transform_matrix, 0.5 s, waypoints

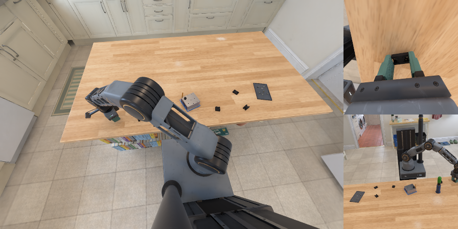R 356 467 32, -1 0 -100, 87 50 0, 37. Base. Camera 4 160 654, 47 -5 -88, -11 -99 0
matrix: -0.496 0.868 -0.007 0.356 0.868 0.496 0.002 0.467 0.005 -0.005 -1.000 0.032; gripper: 0.037
base: 0.000 0.000 0.000

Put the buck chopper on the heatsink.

matrix: -0.865 0.501 -0.001 0.363 0.501 0.865 0.004 0.403 0.003 0.003 -1.000 0.083; gripper: 0.000
